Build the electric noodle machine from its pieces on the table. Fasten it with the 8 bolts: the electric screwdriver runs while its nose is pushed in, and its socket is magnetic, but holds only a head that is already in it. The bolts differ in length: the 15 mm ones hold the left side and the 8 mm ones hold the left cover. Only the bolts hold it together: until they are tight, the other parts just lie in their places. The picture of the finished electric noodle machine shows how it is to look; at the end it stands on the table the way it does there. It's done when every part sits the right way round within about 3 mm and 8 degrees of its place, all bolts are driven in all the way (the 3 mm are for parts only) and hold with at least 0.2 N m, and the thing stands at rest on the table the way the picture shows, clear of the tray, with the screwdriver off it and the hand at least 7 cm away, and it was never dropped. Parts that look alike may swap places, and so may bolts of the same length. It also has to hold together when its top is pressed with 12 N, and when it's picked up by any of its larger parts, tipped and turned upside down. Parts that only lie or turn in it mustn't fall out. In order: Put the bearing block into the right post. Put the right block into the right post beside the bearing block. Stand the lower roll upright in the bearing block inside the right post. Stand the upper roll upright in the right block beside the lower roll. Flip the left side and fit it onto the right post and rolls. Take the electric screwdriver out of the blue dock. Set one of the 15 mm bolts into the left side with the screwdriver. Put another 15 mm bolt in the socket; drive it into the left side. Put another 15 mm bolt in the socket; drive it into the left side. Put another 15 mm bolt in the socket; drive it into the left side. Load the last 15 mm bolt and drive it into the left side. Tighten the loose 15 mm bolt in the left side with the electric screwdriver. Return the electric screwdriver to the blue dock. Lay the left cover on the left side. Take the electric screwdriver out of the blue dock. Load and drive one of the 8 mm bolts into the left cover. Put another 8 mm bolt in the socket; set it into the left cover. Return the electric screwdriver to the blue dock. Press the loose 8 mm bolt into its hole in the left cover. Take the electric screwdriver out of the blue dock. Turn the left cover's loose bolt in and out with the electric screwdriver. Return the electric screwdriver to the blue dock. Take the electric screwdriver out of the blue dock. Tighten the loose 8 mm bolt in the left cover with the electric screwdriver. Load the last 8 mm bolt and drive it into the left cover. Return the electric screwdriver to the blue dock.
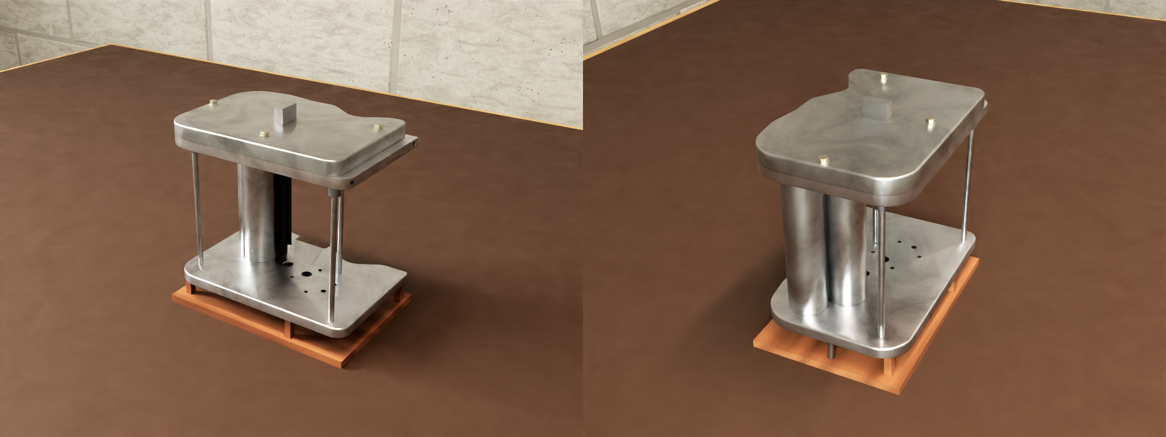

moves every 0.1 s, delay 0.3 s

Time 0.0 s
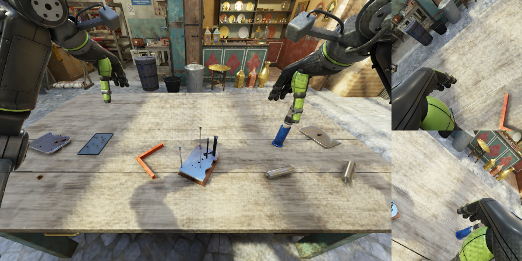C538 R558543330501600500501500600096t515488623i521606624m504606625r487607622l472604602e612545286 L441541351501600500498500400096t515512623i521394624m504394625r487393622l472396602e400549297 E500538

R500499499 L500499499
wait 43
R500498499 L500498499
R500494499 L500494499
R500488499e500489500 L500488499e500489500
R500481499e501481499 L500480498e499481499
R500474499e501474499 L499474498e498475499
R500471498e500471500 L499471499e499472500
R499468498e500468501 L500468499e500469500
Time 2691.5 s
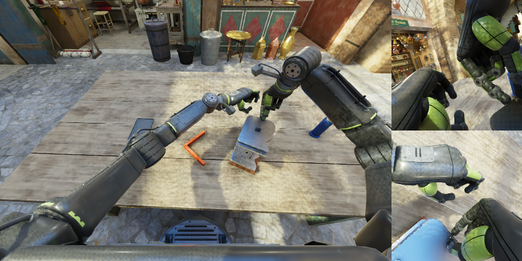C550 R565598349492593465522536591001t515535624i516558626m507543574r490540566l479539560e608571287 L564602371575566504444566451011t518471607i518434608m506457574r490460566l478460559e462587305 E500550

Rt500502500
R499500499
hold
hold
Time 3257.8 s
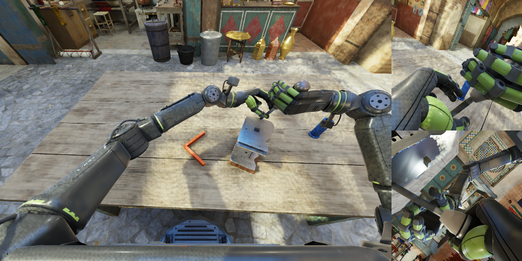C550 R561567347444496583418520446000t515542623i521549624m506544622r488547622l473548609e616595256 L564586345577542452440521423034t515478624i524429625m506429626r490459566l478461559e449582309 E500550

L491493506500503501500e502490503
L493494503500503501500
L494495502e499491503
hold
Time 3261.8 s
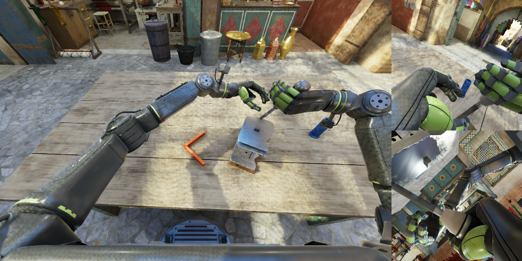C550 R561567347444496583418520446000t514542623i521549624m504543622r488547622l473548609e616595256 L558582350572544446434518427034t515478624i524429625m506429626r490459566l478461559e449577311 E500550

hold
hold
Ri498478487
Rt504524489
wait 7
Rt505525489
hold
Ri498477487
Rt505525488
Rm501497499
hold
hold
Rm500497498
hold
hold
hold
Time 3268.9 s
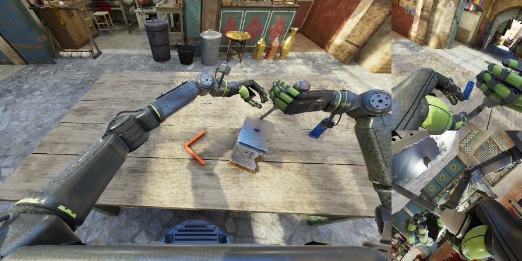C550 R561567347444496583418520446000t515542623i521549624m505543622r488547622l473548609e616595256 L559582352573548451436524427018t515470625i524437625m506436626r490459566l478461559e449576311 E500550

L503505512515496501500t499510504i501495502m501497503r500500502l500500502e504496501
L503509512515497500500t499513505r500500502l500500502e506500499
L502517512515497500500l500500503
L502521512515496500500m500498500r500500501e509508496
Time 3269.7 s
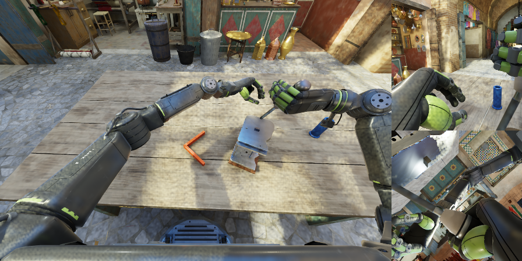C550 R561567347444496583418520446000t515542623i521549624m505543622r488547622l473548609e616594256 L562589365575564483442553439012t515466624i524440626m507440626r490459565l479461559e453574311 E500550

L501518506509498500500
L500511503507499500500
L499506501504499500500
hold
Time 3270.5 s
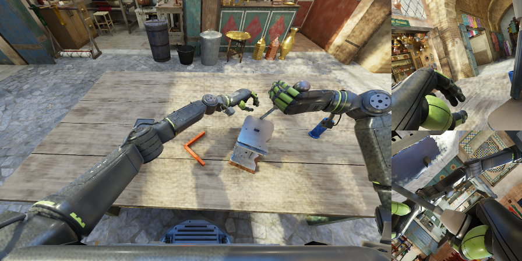C550 R561567347444496583418520446000t515542623i521549624m505543622r488547622l473548609e616595256 L564604372575566504444567450013t515467625i524440626m506439625r490459566l479461559e460583307 E500550

hold
hold
hold
hold
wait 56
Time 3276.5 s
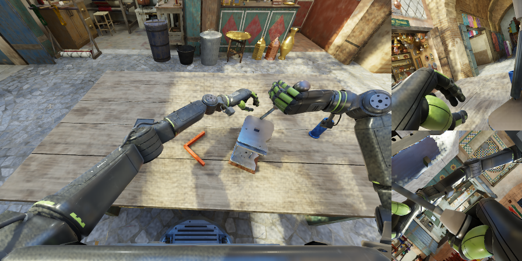C550 R561567347444496583418520446000t515542623i521549624m505543622r488547622l473548609e616595256 L564604372575566504444567450013t515467625i524440626m506439625r490459566l479461559e460583307 E500550

hold
hold
hold
hold
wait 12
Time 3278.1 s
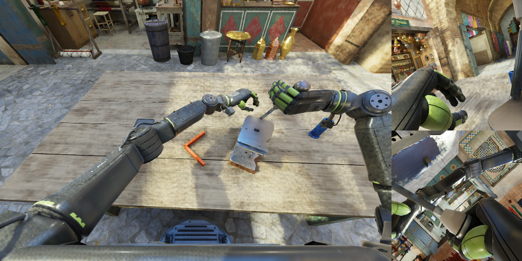C550 R561567347444496583418520446000t515542623i521549624m505543622r488547622l473548609e616595256 L564604372575566504444567450013t515467625i524440626m506439625r490459566l479461559e460583307 E500550

hold
hold
hold
hold
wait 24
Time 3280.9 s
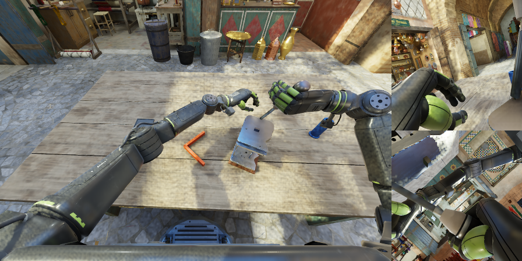C550 R561567347444496583418520446000t515542623i521549624m505543622r488547622l473548609e616595256 L564604372575566504444567450013t515467625i524440626m506439625r490459566l479461559e460583307 E500550

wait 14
R498498499499500499500
R497498502497500498500
R495497504496500497500
R495498505495500497500
R496498505496500497500
R496499505496500498500
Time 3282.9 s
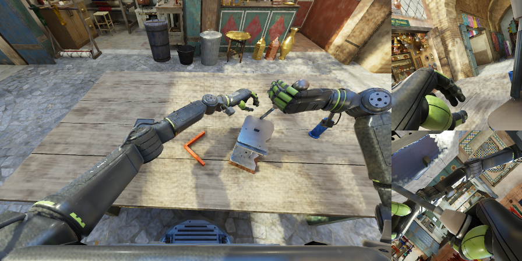C550 R561567348444499583418520446000t515542623i521549624m505543622r488547622l473548609e616594256 L564604372575566504444567450013t515467625i524440626m506439625r490459566l479461559e460583307 E500550

R496499506496500499500
R495499506496500499500
R496498505497500498500
R497498503
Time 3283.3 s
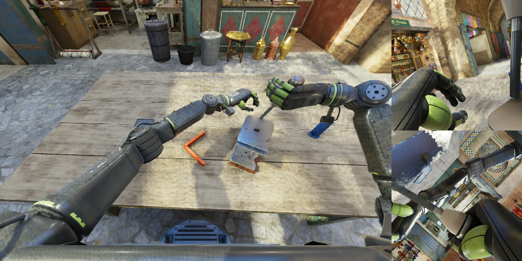C550 R559567350444506583419519444000t515542623i521549624m505543622r488547622l473548609e616591260 L564604372575566504444567450013t515467625i524440626m506439625r490459566l479461559e460583307 E500550

hold
hold
hold
hold
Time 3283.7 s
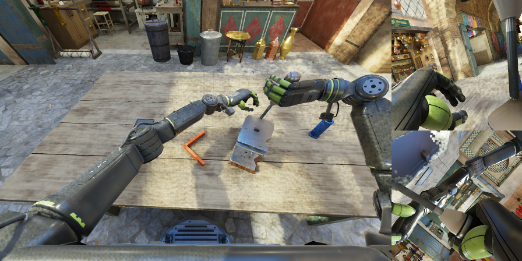C550 R558567352445510583419518444000t515542623i521549624m505543622r488547622l473548609e616589263 L564604372575566504444567450013t515467625i524440626m506439625r490459566l479461559e460583307 E500550

hold
hold
R499499499500500500500
hold
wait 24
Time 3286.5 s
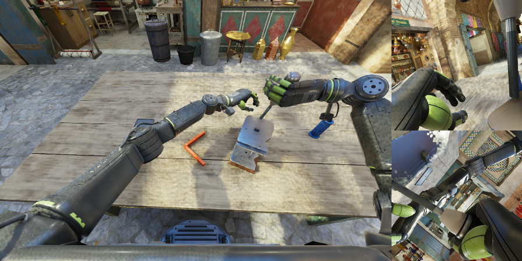C550 R558567352445510583419517444000t515542623i521549624m505543622r488547622l473548609e616589263 L564604372575566504444567450013t515467625i524440626m506439625r490459566l479461559e460583307 E500550

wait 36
Rl501500500
hold
hold
hold
Rl499500500
hold
hold
hold
Rl501500500
hold
hold
hold
hold
hold
hold
Rl499500500
hold
hold
Rl501500500
hold
hold
hold
hold
Rl499500500
hold
hold
Rl501499500
hold
hold
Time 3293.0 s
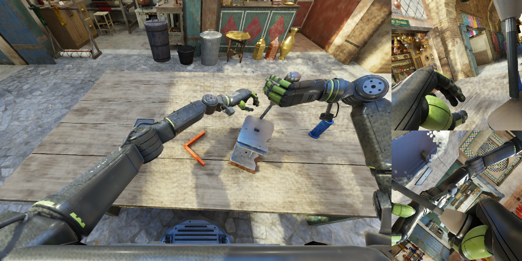C550 R558567352445510583419517444000t515542623i521549624m505543622r488547622l473548609e616589263 L564604372575566504444567450013t515467625i524440626m506439625r490459566l479461559e460583307 E500550

hold
R498499500501500500500
R499498500
R499498500502500501500e500501499
R499498501503500501500
R498498501503500501500
Rl499500500
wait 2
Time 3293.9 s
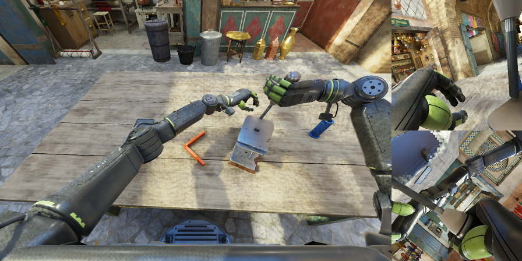C550 R558567352445507583419518444000t515542623i521549624m505543622r488547622l473548609e616590263 L564604372575566504444567450013t515467625i524440626m506439625r490459566l479461559e460583307 E500550

Rl501500500
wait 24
Rl499500500
hold
hold
Rl501500500
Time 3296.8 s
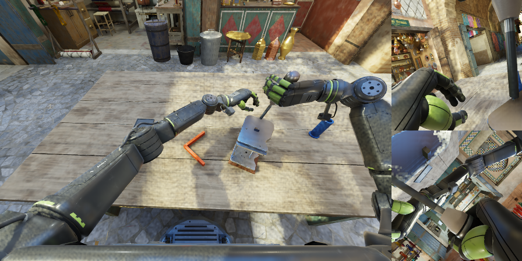C550 R558567353445506583419518444000t515542623i521549624m505543622r488547622l473548609e616590263 L564604372575566504444567450013t515467625i524440626m506439625r490459566l479461559e460583307 E500550

hold
hold
hold
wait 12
Rl500499499
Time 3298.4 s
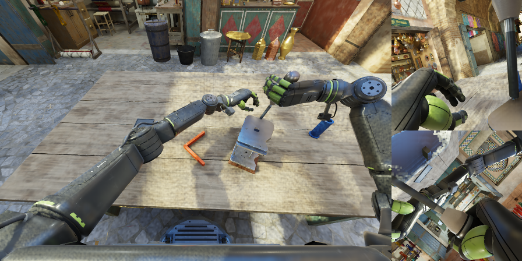C550 R558567353445506583419518444000t515542623i521549624m505543622r488547622l473549609e616590263 L564604372575566504444567450013t515467625i524440626m506439625r490459566l479461559e460583307 E500550

hold
hold
Rl499501500
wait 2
Rl501500500
hold
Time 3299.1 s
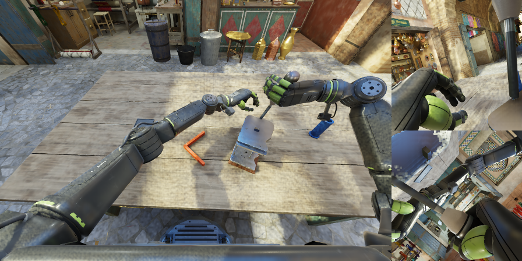C550 R558567353445506583419518444000t515542623i521549624m505543622r488547622l473548608e616590263 L564604372575566504444567450013t515467625i524440626m506439625r490459566l479461559e460583307 E500550

hold
hold
hold
hold
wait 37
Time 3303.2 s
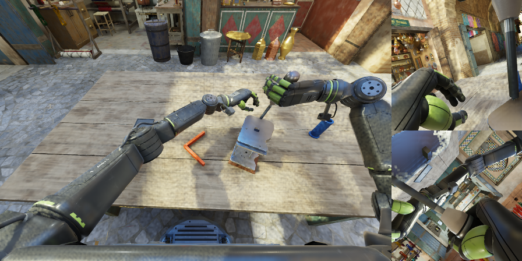C550 R558567353445506583419518445000t515542623i521549624m505543622r488547622l473548608e616590263 L564604372575566504444567450013t515467625i524440626m506439625r490459566l479461559e460583307 E500550

hold
hold
hold
hold
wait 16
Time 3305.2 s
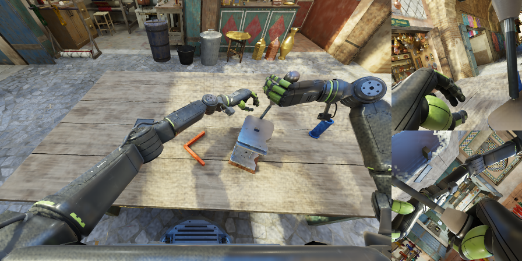C550 R558567353445506583419518445000t515542623i521549624m505543622r488547622l473548608e616590263 L564604372575566504444567450013t515467625i524440626m506439625r490459566l479461559e460583307 E500550

hold
hold
hold
hold
hold
hold
hold
hold
hold
hold
hold
hold
hold
hold
hold
hold
hold
hold
hold
hold
hold
hold
Rt505524489
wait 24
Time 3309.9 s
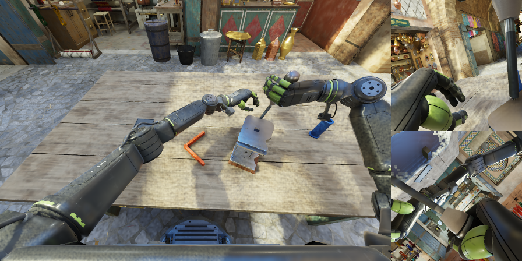C550 R558567353445506583419518445000t515542623i521549624m505543622r488547622l473548608e616590263 L564604372575566504444567450013t515467625i524440626m506439625r490459566l479461559e460583307 E500550

hold
hold
hold
R499500500
R499501500
R499502500
hold
hold
L499499499
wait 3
R499500499
hold
hold
R498500500
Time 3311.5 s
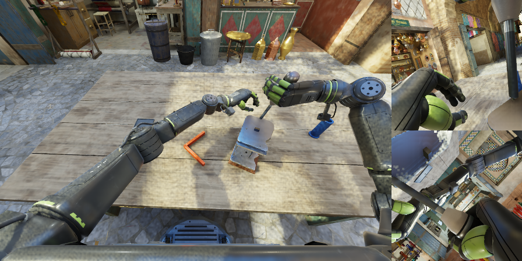C550 R558567353445506583419518445000t515542623i521549624m505543622r488547622l473548608e616590263 L564604372575566504444567450013t515467625i524440626m506439625r490459566l479461559e461583307 E500550

hold
hold
hold
hold
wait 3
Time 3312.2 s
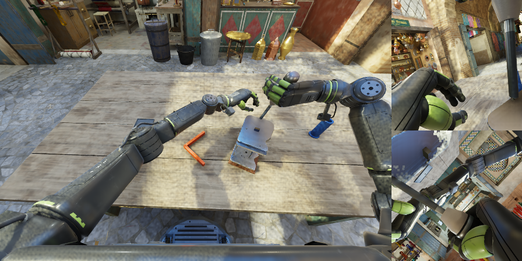C550 R558567353445506583419518445000t515542623i521549624m505543622r488547622l473548608e616590263 L564604372575566504444567450013t515467625i524440626m506439625r490459566l479461559e460583307 E500550

hold
hold
hold
hold
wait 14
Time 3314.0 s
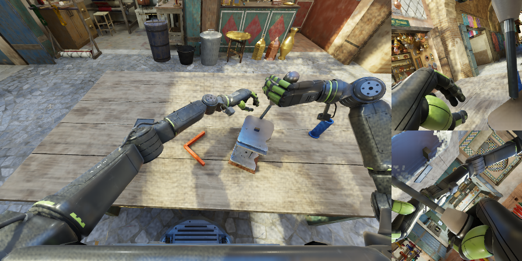C550 R558567353445506583419518445000t515542623i521549624m505543622r488547622l473548608e616590263 L564604372575566504444567450013t515467625i524440626m506439625r490459566l479461559e460583307 E500550

hold
hold
hold
hold
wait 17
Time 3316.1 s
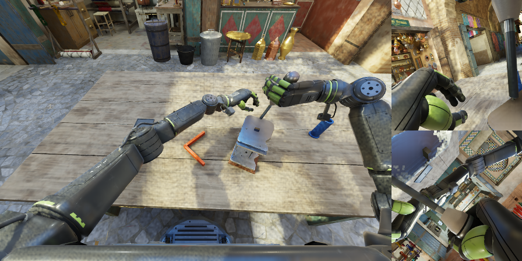C550 R558567353445506583419518445000t515542623i521549624m505543622r488547622l473548608e616590263 L564604372575566504444567450013t515467625i524440626m506439625r490459566l479461559e460583307 E500550

hold
hold
hold
hold
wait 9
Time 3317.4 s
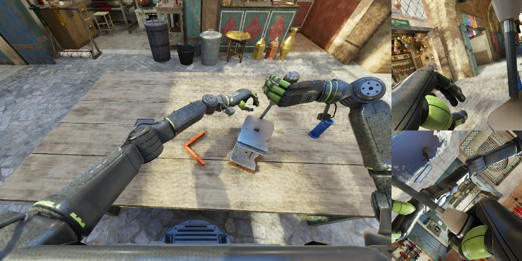C550 R558567353445506583419518445000t515542623i521549624m505543622r488547622l473548608e616590263 L564604372575566504444567450013t515467625i524440626m506439625r490459566l479461559e460583307 E500550

hold
hold
hold
hold
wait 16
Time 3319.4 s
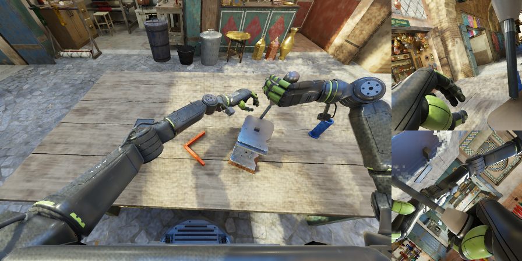C550 R558567353445506583419518445000t515542623i521549624m505543622r488547622l473548608e616590263 L564604372575566504444567450013t515467625i524440626m506439625r490459566l479461559e460583307 E500550

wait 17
R499501500
hold
R499502500
hold
hold
hold
hold
hold
hold
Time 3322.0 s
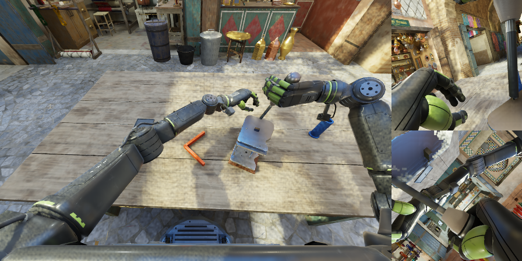C550 R558567353445506583419518444000t515542623i521549624m505543622r488547622l473548608e616590263 L564604372575566504444567450013t515467625i524440626m506439625r490459566l479461559e460583307 E500550

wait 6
R499500500
R499499499
R499498499
hold
hold
hold
hold
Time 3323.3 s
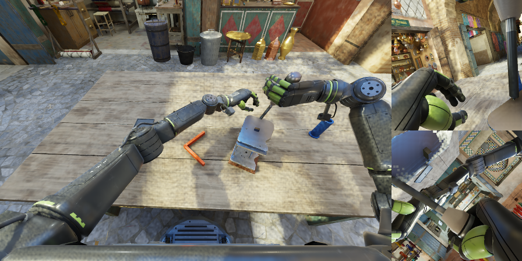C550 R558567353445506583419518444000t515542623i521549624m505543622r488547622l473548608e616590263 L564604372575566504444567450013t515467625i524440626m506439625r490459566l479461559e460583307 E500550

hold
hold
hold
hold
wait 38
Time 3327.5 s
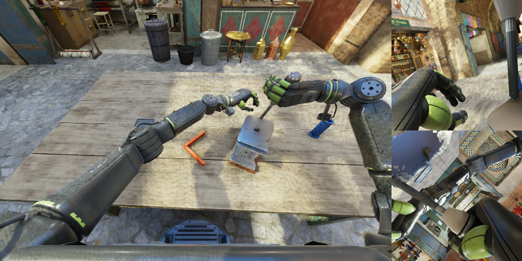C550 R558567353445506583419518444000t515542623i521549624m505543622r488547622l473548608e616590263 L564604372575566504444567450013t515467625i524440626m506439625r490459566l479461559e460583307 E500550

hold
hold
hold
hold
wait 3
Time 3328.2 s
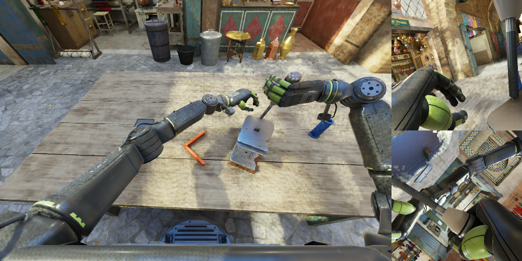C550 R558567353445506583419518444000t515542623i521549624m505543622r488547622l473548608e616590263 L564604372575566504444567450013t515467625i524440626m506439625r490459566l479461559e460583307 E500550

hold
hold
hold
hold
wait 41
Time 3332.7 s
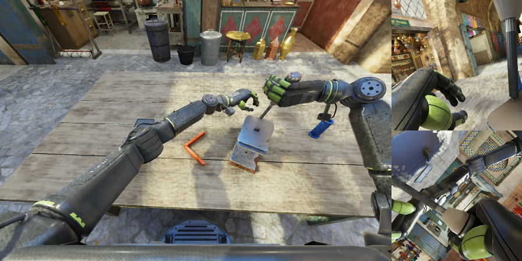C550 R558567353445506583419518444000t515542623i521549624m505543622r488547622l473548608e616590263 L564604372575566504444567450013t515467625i524440626m506439625r490459566l479461559e460583307 E500550

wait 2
R498501500
R498502500
R498502500
R498502500
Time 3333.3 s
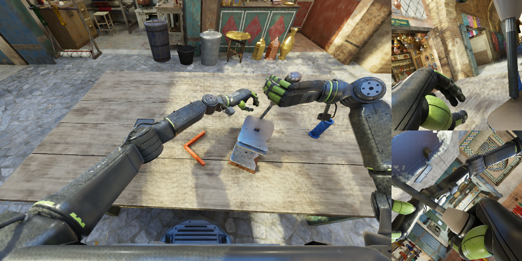C550 R558567353445506583419518444000t515542623i521549624m505543622r488547622l473548608e616590263 L564604372575566504444567450013t515467625i524440626m506439625r490459566l479461559e460583307 E500550

hold
hold
R499501500
hold
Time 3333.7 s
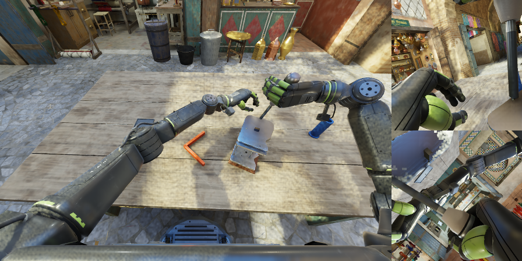C550 R558568353444506583419518444000t515542623i521549624m505542622r488547622l473548608e615591263 L564604372575566504444567450013t515467625i524440626m506439625r490459566l479461559e460583307 E500550

hold
hold
hold
hold
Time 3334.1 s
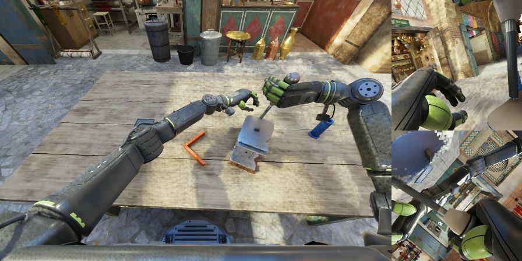C550 R558568353444506583419518444000t515542623i521549624m505542622r488547622l473548608e615591263 L564604372575566504444567450013t515467625i524440626m506439625r490459566l479461559e461583307 E500550

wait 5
R499498499
R499497499
R500496499
hold
hold
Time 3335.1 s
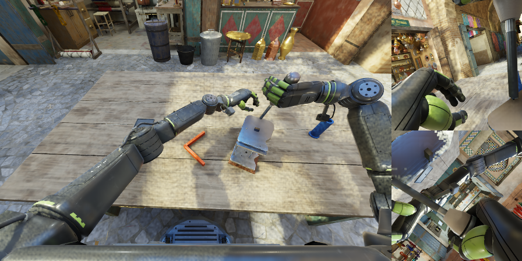C550 R558568353445506583419518444000t515542623i521549624m505542622r488547622l473548608e615591263 L564604372575566504444567450013t515467625i524440626m506439625r490459566l479461559e461583307 E500550

hold
hold
hold
hold
hold
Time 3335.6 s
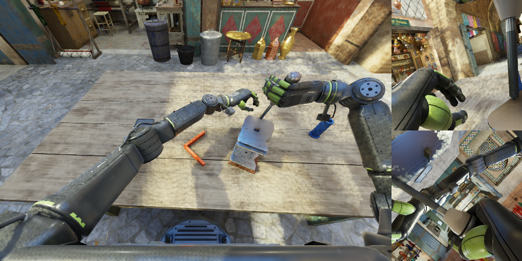C550 R558567353445506583419518444000t515542623i521549624m505542622r488547622l473548608e615591263 L564604372575566504444567450013t515467625i524440626m506439625r490459566l479461559e460583307 E500550

hold
hold
hold
hold
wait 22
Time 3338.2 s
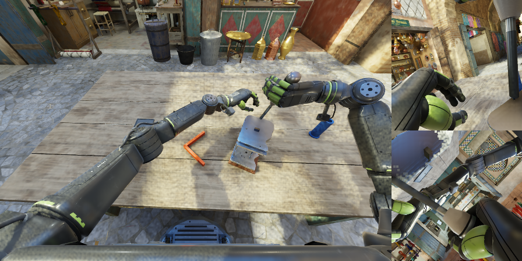C550 R558567353445505583419518445000t515542623i521549624m505542622r488547622l473548608e615591263 L564604372575566504444567450013t515467625i524440626m506439625r490459566l479461559e460583307 E500550

hold
hold
hold
hold
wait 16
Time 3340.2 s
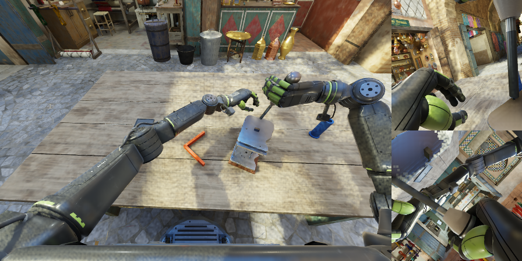C550 R558567353445505583419518445000t515542623i521549624m505542622r488547622l473548608e615591263 L564604372575566504444567450013t515467625i524440626m506439625r490459566l479461559e460583307 E500550

hold
hold
hold
hold
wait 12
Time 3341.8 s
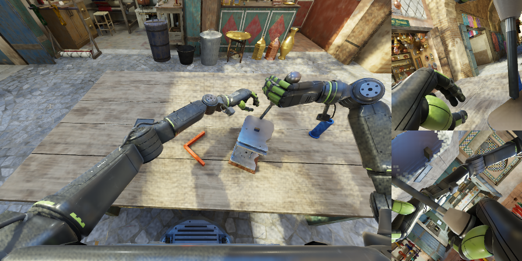C550 R558567353445505583419518445000t515542623i521549624m505542622r488547622l473548608e615591263 L564604372575566504444567450013t515467625i524440626m506439625r490459566l479461559e460583307 E500550

hold
hold
hold
hold
hold
hold
Rt504524489
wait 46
